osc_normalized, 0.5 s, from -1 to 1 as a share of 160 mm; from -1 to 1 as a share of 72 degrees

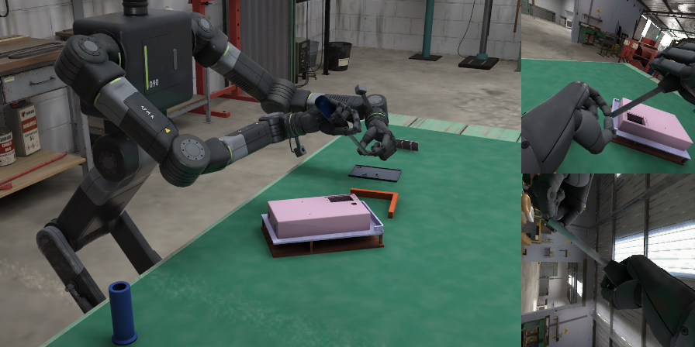R 562 109 254, 89 -44 -10, 41 71 57, 0, tips 16 47 122, 23 58 124, 6 53 124, -10 37 76, -23 36 73. L 560 215 150, -20 -83 -52, -92 34 -18, 0, tips 18 -37 106, 19 -53 107, 7 -45 63, -10 -43 56, -22 -41 51. Base. Camera 1086 -1271 719, -46 81 -37, 87 49 -1

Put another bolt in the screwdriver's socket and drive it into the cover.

[0.000, 0.000, 0.000, 0.000, 0.000, 0.000, 0.99, 0.000, 0.000, 0.000, 0.000, 0.000, 0.000, 0.000, 0.000, 0.000, 0.000, 0.000, 0.000, 0.000, 0.000, 0.000, 0.000, 0.000, 0.000, 0.000, 0.000, 0.000, 0.94, -0.001, 0.015, 0.005, -0.003, -0.034, 0.000, 0.000, 0.007, 0.060, 0.001, 0.013, 0.048, 0.003, 0.010, 0.027, 0.000, 0.000, 0.000]
